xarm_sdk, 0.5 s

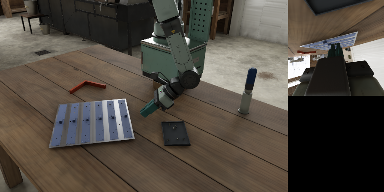R 365 160 67, 50 -52 -69, 73 69 0, 6. Camera 975 748 609, -63 -61 -48, -70 72 0
arm.set_servo_cartesian([364.6, 159.9, 67.5, -179.8, 46.2, 133.6])
arm.set_gripper_position(55)

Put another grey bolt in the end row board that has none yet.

arm.set_servo_cartesian([418.9, 55.5, 64.9, -179.9, 32.3, 129.6])
arm.set_gripper_position(1)
